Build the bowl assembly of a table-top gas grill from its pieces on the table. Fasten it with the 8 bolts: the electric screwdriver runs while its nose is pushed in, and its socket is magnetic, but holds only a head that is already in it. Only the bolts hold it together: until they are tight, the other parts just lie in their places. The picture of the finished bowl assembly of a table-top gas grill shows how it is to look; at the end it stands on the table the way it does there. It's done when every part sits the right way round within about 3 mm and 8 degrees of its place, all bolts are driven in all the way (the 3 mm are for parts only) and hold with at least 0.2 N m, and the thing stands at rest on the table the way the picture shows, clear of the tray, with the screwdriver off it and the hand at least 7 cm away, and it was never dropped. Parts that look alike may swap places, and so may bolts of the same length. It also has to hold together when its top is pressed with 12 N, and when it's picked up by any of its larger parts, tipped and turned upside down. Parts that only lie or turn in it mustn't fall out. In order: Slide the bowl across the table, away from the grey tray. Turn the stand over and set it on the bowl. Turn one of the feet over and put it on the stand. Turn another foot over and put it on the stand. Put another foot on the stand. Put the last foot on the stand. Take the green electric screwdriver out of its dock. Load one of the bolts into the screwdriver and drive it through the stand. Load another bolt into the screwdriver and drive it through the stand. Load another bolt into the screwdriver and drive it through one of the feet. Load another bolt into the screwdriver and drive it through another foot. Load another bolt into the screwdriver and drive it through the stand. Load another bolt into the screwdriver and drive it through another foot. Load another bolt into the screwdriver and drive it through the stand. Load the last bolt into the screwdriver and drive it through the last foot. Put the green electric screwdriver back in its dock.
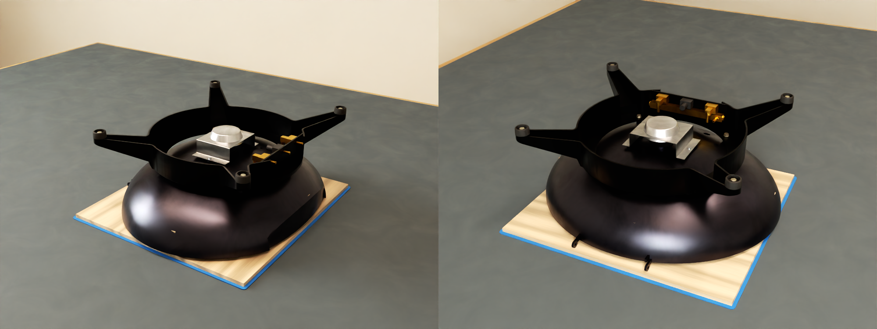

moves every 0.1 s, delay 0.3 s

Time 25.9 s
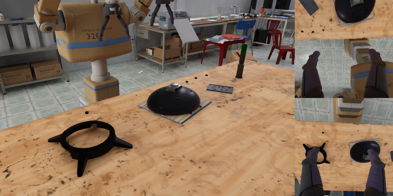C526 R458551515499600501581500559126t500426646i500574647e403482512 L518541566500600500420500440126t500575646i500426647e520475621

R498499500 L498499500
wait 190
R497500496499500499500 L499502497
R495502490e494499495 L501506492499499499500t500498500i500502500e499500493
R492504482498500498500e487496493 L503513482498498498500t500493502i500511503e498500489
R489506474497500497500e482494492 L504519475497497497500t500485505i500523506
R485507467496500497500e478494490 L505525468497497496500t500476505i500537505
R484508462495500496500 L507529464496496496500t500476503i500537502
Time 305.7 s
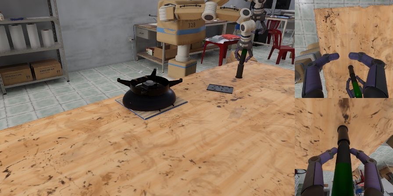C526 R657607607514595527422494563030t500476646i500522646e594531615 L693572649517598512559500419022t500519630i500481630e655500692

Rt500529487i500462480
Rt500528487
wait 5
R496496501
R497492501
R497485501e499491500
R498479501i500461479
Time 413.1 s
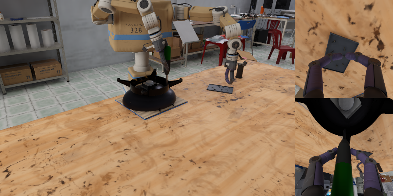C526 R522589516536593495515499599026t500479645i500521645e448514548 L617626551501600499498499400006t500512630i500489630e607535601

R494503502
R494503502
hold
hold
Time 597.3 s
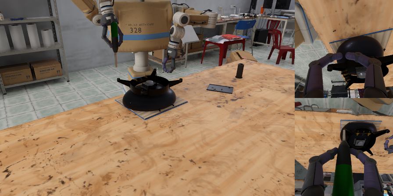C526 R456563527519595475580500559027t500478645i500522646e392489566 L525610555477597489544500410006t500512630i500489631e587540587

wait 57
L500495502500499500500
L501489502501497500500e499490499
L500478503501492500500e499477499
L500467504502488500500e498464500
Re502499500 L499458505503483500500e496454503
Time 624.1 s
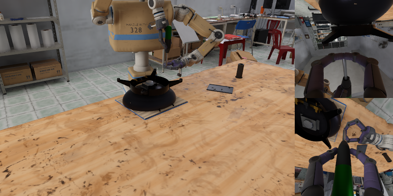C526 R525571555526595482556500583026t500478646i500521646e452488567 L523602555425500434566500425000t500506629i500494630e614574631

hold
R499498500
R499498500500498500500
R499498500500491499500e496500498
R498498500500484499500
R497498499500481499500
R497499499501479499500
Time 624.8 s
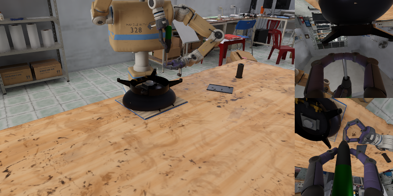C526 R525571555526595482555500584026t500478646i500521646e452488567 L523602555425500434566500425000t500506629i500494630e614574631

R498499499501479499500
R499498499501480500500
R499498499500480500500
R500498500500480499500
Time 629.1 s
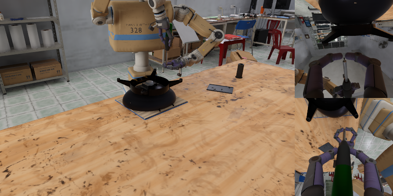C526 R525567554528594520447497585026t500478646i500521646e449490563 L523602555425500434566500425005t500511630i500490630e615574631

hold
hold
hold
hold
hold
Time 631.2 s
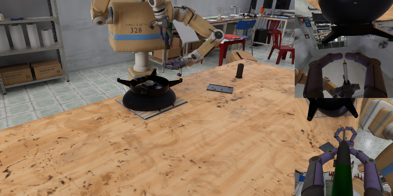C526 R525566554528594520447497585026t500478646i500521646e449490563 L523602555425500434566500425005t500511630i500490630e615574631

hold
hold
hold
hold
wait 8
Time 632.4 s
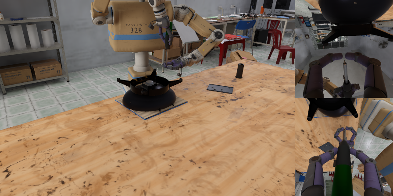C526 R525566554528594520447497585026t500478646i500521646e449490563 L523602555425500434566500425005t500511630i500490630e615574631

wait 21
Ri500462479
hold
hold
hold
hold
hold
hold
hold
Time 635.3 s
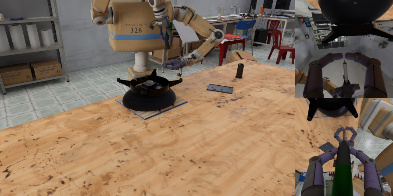C526 R525566554528594520447497585026t500478646i500521646e449490563 L523602555425500434566500425005t500511630i500490630e615574631

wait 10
L499499501
R498494501 L502499504
R496490501500502500500 L507498506502500500500
R494484502500505500500 L513496508506500501500
R491481504500508499500 L518494509512499501500
R488480505500511499500 L522493507519498502500
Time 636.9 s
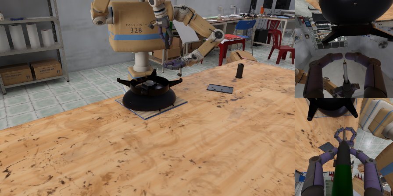C526 R525565554528594520447497585026t500478646i500521646e449490563 L524602556425500434566500425005t500511630i500490630e615574631

R486481506500514499500 L525492505524497503500
R485485506500516500500 L525493502527497504500e516465510
R485488505499516500500 L525494501529496503500
R484493505499516500500e482492503 L526495500530493503500
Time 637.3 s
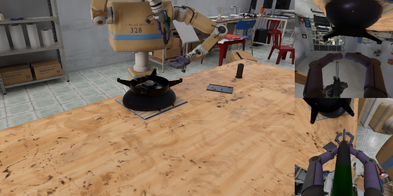C526 R522559555530594517456498590026t500478646i500521646e444486564 L531601558426510433567513427005t500511630i500490630e621567636

R484498506500516500500 L525496500529492503500
R484502507500516500500 L524497501529491502500
R484506506500515500500 L525498501529489502500
R484511505500515499500 L526500501528487501500
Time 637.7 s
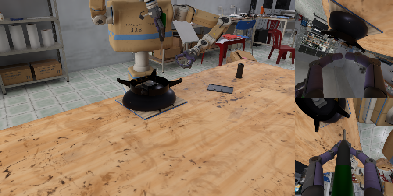C526 R516555557534594508480499598026t500478646i500521646e435482565 L544600558431535437571546447005t500511630i500490630e626553641

R485516505500515499500 L525501501527486501500
R488517505499513500500 L524502500527485500500
R491515505499510500500 L525503500527484499500
R494510504500505500500 L524505500526483499500e497484480
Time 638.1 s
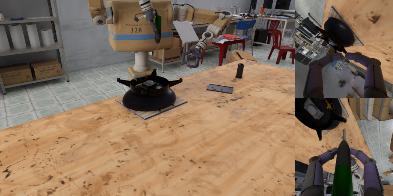C526 R510559559536593500502499600026t500478646i500521646e429482564 L555600559439556444575563481005t500511630i500490630e628545642

R496506502500502500500 L523506500525482498500
R497502501500501500500 L523506499524481497500
R498500501 L524506498523479496500
L524508498521478495500
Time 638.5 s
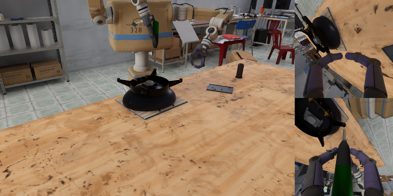C526 R508565560535593495514500599026t500478646i500521646e428483562 L565603559449573454576563517005t500511630i500490630e628539638

L523511499520478494500
L523512500520477493500
L524513500519477492500
L524514500518476491500
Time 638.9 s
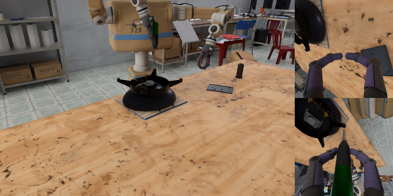C526 R507566560535593495515500599026t500478646i500521646e428484562 L576606558464587467567548556005t500511630i500490630e625535629

L522516501516476491500e483493470
L521519501514477490500
L519522501512479490500e480496471
Re500501503 L515523501509484492500
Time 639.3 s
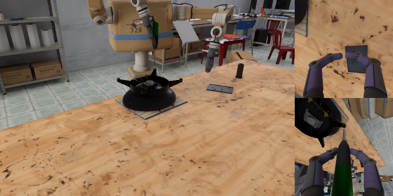C526 R507566560535593495515500599026t500478646i500521646e428484562 L588613558484598485544520588005t500511630i500490630e620533618

L510520500505489494500e486504482
Re499503502 L505516502503494496500
L501508500e494501493
Re499506500
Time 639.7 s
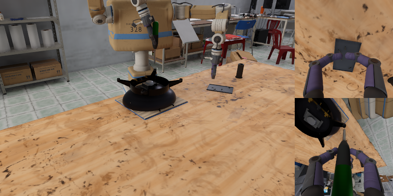C526 R507567560535593495515500599026t500478646i500521646e429483562 L596623559497600499520502598005t500511630i500490630e614532608

hold
hold
hold
hold
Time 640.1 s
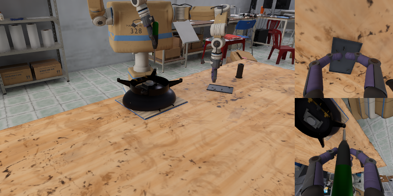C526 R507566560535593495515500599026t500478646i500521646e428484563 L597626559500600500516500599005t500511630i500490630e611533605

hold
hold
hold
hold
hold
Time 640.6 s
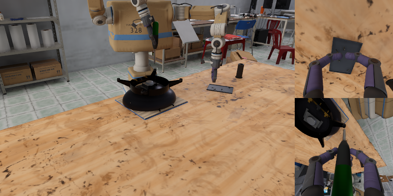C526 R507566560535593495515500599026t500478646i500521646e428483563 L597627559500600500516500599005t500511630i500490630e611532605

hold
hold
hold
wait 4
Rt500528487
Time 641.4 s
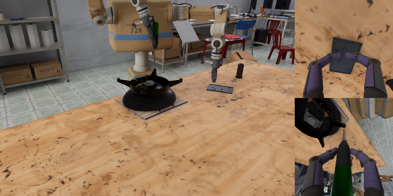C526 R507566560535593495515500599026t500478646i500521646e428483563 L597627559500600500516500599005t500511630i500490630e611532605

hold
hold
hold
hold
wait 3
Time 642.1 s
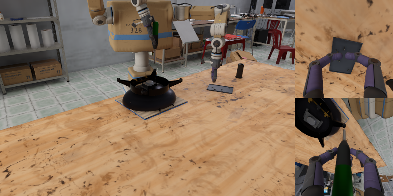C526 R507566560535593495515500599026t500478646i500521646e428483563 L597627559500600500516500599005t500511630i500490630e611532605

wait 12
R499500500
R500503500
R500506500
R500509500
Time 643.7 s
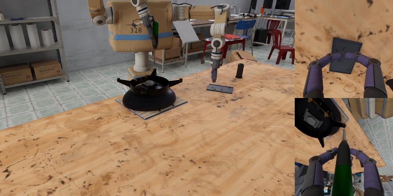C526 R507566560535593495515500599026t500478646i500521646e428483563 L597627559500600500516500599005t500511630i500490630e611532605

R499511500
R499510500
R498508500
R498506501
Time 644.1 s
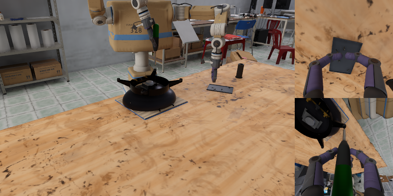C526 R508569560535593495515500599026t500478646i500521646e430485561 L597627559500600500516500599005t500511630i500490630e611532605

R498503501
R499500501
R499499501
hold
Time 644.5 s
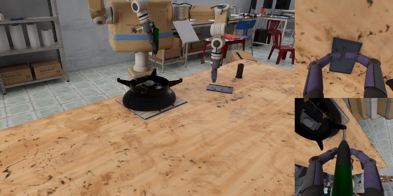C526 R508574560535593495515500599026t500478646i500521646e431487560 L597627559500600500516500599005t500511630i500490630e611532605

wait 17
R498499501
R499500501
R499500501
R499500501
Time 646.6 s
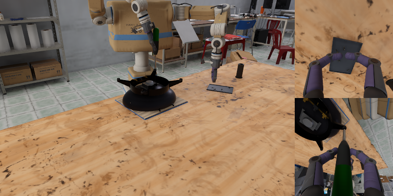C526 R508574560535593495515500599026t500478646i500521646e431487559 L597627559500600500516500599005t500511630i500490630e611532605

hold
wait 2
R499500500
hold
hold
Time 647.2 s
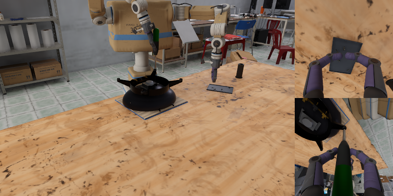C526 R508575560535593495515500599026t500478646i500521646e431488559 L597627559500600500516500599005t500511630i500490630e611532605

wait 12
R498498501
R498496501
R499495501
R499495501
R498498502
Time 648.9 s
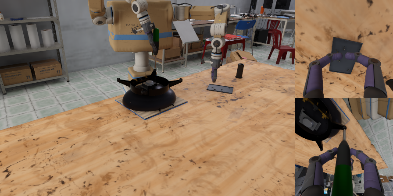C526 R508575560535593495515500599026t500478646i500521646e431488559 L597627559500600500516500599005t500511630i500490630e611532605

R498500501
R498501501
hold
R498500502
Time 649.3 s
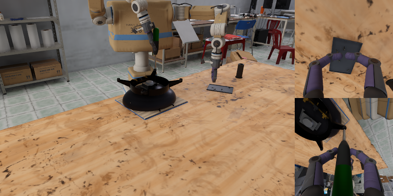C526 R508575560535593495515500599026t500478646i500521646e431487559 L597627559500600500516500599005t500511630i500490630e611532605

hold
hold
hold
hold
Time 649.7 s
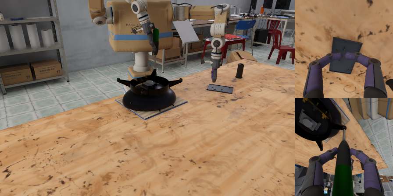C526 R508575560535593494515500599026t500478646i500521646e431488559 L597626559500600500516500599005t500511630i500490630e611532605

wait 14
R499498501
R499496501
R499496501
hold
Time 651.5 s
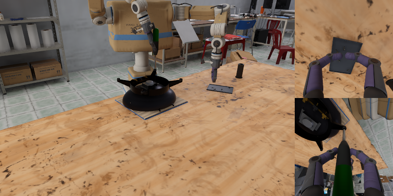C526 R508575560535593495515500599026t500478645i500521646e431488559 L597627559500600500516500599005t500511630i500490630e611532605

hold
R498499501
R499500501
R499501501
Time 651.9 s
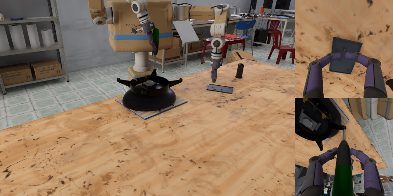C526 R508575560535593495515500599026t500478646i500521646e431487559 L597627559500600500516500599005t500511630i500490630e611532605

hold
hold
hold
hold
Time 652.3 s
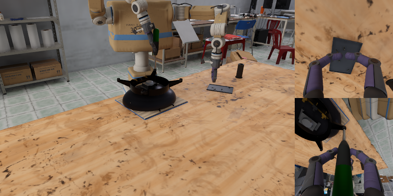C526 R508575560535593495515500599026t500478646i500521646e432488559 L597627559500600500516500599005t500511630i500490630e611532605

hold
hold
hold
hold
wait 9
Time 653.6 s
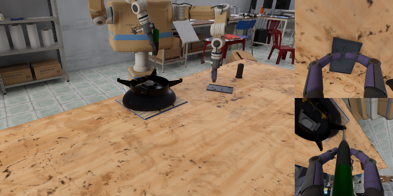C526 R508575560535593495515500599026t500478646i500521646e432488559 L597627559500600500516500599005t500511630i500490630e611532605

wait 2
R498498502
hold
R498499502
hold
R498500501
R499500500e502500501
R499500500
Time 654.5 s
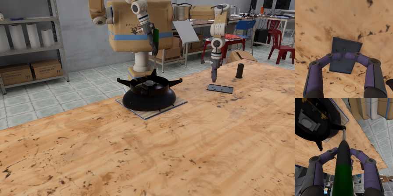C526 R508576560535593495515500599026t500478646i500521646e432488559 L597627559500600500516500599005t500511630i500490630e611532605

R499499501
R498499501
hold
hold
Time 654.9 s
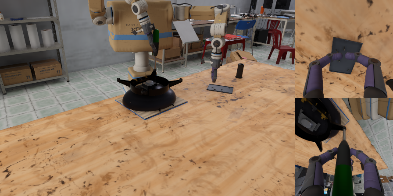C526 R508576560535593495515500599026t500478646i500521646e432488559 L597627559500600500516500599005t500511630i500490630e611533605

hold
hold
hold
hold
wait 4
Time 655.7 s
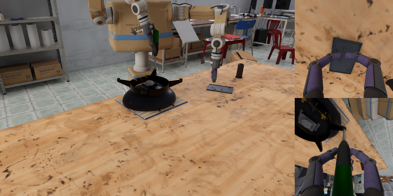C526 R508576560535593495515500599026t500478645i500521646e432488559 L597627559500600500516500599005t500511630i500490630e611533605

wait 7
R498498501
R498496501
R499495501
hold
hold
hold
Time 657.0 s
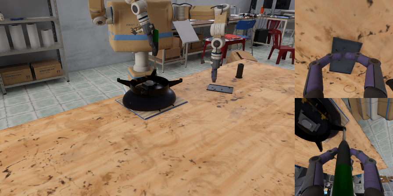C526 R508576560535593495515500599026t500478646i500521646e432488559 L597627559500600500516500599005t500511630i500490630e611533605

hold
R498499501
R498500501
R498501501
hold
R499499501
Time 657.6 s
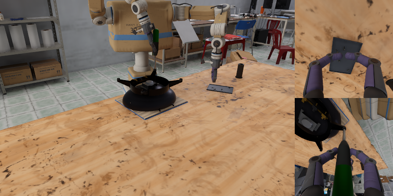C526 R508576560535593495515500599026t500478646i500521646e432488559 L597627559500600500516500599005t500511630i500490630e611532605

hold
hold
hold
hold
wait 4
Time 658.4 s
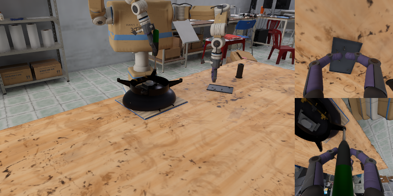C526 R508576560535593495515500599026t500478645i500521646e432488559 L597627559500600500516500599005t500511630i500490630e611533605

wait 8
R498498501
R499496501
R499495501
hold
hold
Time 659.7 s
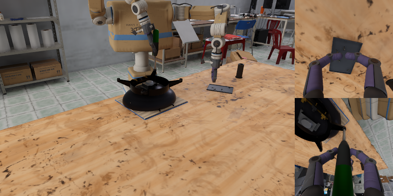C526 R508576560535593495515500599026t500478646i500521646e432488559 L597627559500600500516500599005t500511630i500490630e611533605

hold
R499498501
R499499501
R499500501
R499501501
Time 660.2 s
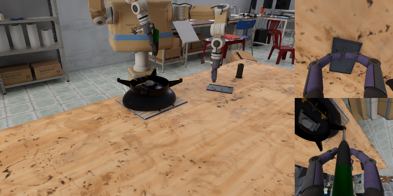C526 R508576560535593495515500599026t500478646i500521646e432488559 L597627559500600500516500599005t500511630i500490630e611533605

hold
hold
hold
R498499500
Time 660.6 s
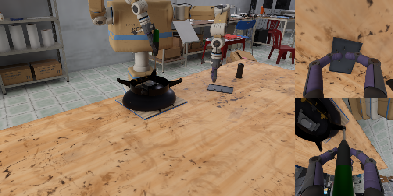C526 R508576560535593495515500599026t500478645i500521646e432488559 L597627559500600500516500599005t500511630i500490630e611533605

hold
hold
hold
hold
hold
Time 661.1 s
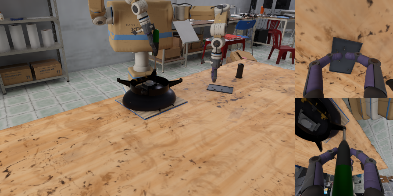C526 R508576560535593495515500599026t500478646i500521646e432488559 L597627559500600500516500599005t500511630i500490630e611533605

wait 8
R499497501
R499496501
hold
R499496501
hold
hold
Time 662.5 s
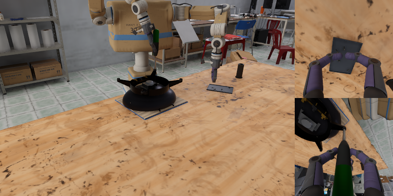C526 R508576560535593495515500599026t500478646i500521646e432488559 L597627559500600500516500599005t500511630i500490630e611533605

R499499501
R499500501
R498500501
R498500501
hold
